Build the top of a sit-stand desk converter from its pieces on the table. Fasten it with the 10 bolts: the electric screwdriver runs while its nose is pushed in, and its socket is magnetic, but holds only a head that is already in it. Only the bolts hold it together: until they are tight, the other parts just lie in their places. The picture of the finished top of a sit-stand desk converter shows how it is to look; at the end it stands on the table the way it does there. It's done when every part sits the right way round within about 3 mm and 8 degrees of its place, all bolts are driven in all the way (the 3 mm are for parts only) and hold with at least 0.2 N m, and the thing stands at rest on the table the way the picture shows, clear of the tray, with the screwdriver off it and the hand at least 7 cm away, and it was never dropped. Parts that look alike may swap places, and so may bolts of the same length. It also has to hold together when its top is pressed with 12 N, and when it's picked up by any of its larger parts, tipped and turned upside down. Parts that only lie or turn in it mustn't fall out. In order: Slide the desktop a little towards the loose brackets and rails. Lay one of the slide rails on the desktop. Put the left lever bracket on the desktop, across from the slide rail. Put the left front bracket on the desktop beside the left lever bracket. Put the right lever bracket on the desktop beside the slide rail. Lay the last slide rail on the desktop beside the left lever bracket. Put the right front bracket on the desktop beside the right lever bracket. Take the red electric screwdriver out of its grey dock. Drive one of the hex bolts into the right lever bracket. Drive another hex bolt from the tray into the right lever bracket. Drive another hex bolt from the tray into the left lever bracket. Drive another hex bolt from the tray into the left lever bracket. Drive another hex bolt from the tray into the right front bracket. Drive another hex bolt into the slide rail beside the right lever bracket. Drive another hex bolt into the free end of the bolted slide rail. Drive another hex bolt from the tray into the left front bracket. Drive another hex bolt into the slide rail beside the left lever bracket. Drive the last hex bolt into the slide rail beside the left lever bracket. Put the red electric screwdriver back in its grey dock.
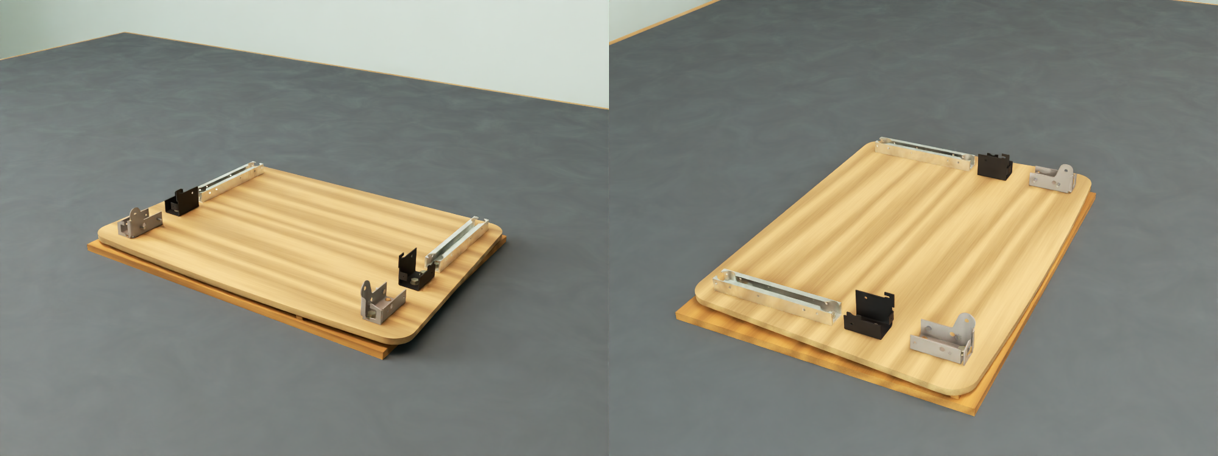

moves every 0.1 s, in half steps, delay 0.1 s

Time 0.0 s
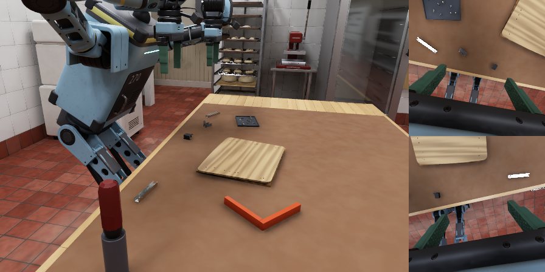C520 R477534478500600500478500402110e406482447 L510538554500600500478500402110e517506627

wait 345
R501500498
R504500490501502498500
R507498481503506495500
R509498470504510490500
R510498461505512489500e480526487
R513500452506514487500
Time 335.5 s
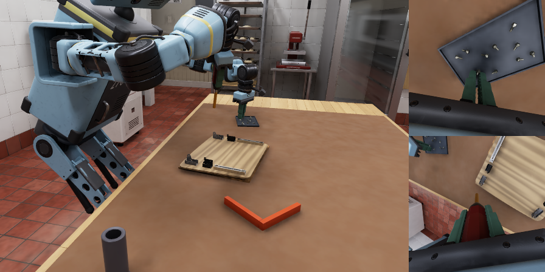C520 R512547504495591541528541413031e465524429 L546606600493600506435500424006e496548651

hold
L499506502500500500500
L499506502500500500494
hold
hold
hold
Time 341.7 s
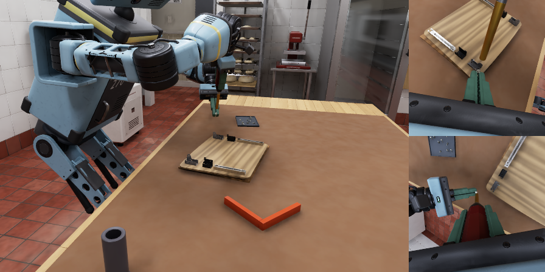C520 R515552519495591541528541413031e472526439 L514584535509572431401501488001e493560647

R499512506
R498516511
R497518512
R498516511
R500510507
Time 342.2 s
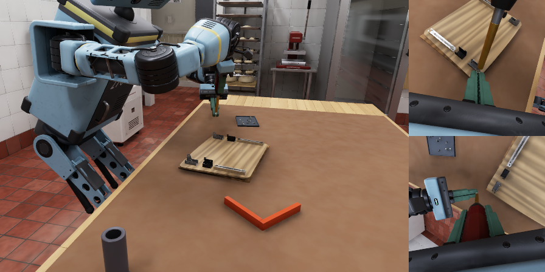C520 R515556522495591541528541413031e473528439 L514584535509572431401501488001e493560647

R501508503500502500500 L500498500
R500506500501508503500
R500506500500516507500e499494497
R499504502498524511500
R499502502497530512500
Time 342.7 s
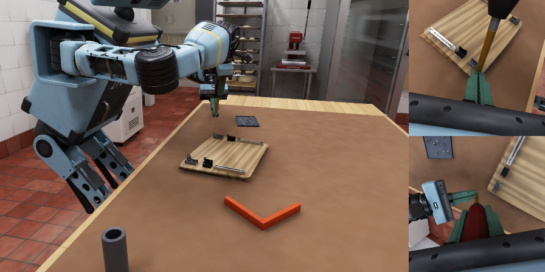C520 R515558522495591542519542411031e473528439 L514585535509572431401500488001e493560647

R499500502498532515500
R502500501498534515500
R502500501498534515500
R500500500498534515500
R500502500498534515500
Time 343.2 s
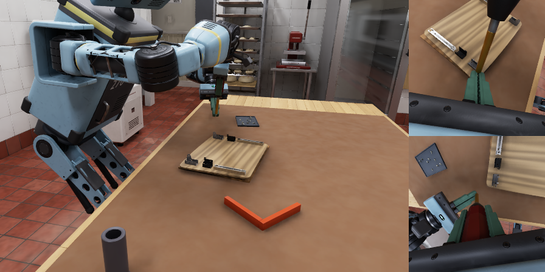C520 R515558522495591541484540410031e473527439 L514584535509572431401501488001e493560647

R500502500498534515500
R500502500498534515500
R500500500498534515500 L500498500
R500500500498534515500e498490499
R500500500498534515500
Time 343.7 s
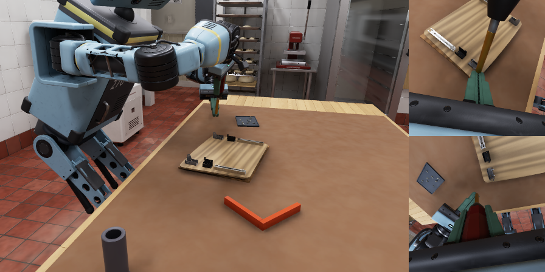C520 R515558522495591542448533422031e473525439 L514584535509572431401500488001e493560647

R500502500498534515500
R501504503498534515500
R501500503497528512500
R500498500499520509500
R500500500501506503500
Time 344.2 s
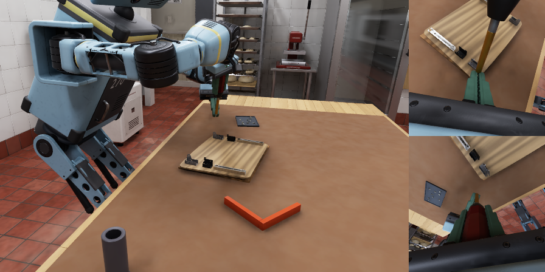C520 R515558523495591541426524438031e473524439 L514585535509572431401500488001e492560647

R500500500500488496500
R500500500499478490500
R500500500500478488500
R500502500501484491500
R500500500500490496500
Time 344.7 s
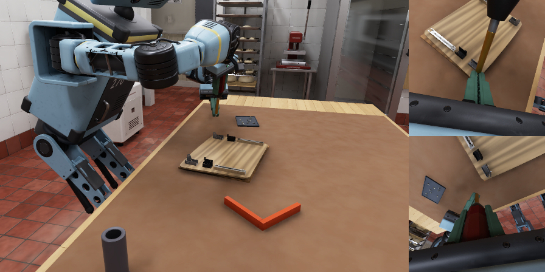C520 R515558522495591542435529430031e473525439 L514584535509572431401501488001e493560647

hold
hold
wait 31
L500500500500500500514
hold
hold
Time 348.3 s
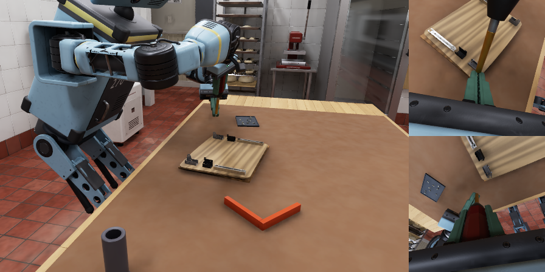C520 R515558522495591542437529428031e473525439 L514584535509572431401501488003e492560647

hold
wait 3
R500496500
R501492498 L499498502
R502490497498498499500 L499494506
R504490493497496498500 L500486512
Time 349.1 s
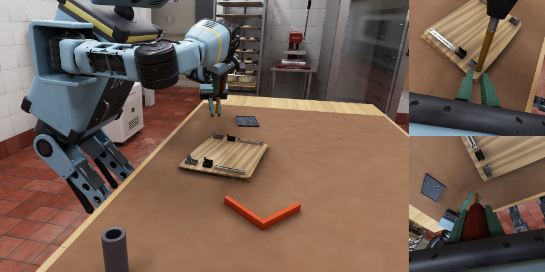C520 R515557522495591541438529427031e473525440 L513584535509572431401501488015e492560647

R509494494490490496500 L502478524501502498500
R514498492484484495500e513476522 L504474535504504498500
R519506495481480493500 L513480548511506497500
R522512495477476491500 L523488554516510496500
R525518494475474492500 L534502556521514492500
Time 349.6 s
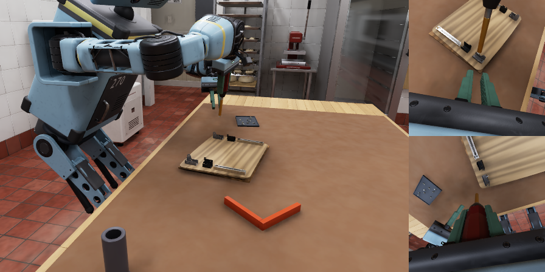C520 R519558521494596529449522417031e475521444 L516579544508575435400503492015e491555652

R526518495475474492500 L541514556528518489500
R525518494475476492500 L547520557531520488500
R522518495477478491500 L550518556530520490500
R518522497482480491500 L549518558530520490500
R513526498487486494500 L547518557530520490500
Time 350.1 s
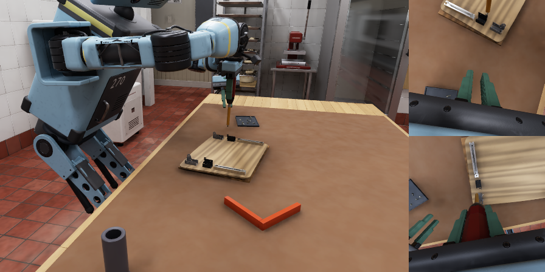C520 R525563519498600505471504404031e480518454 L528583560506589455401512512015e493548654

R507526500492492498500 L549518558530520490500
R503522499497496498500 L548518560530522493500
R501512498 L546518559530522497500e516480489
R500506500e500496500 L546518559530522497500
R500500500 L548518560530522497500
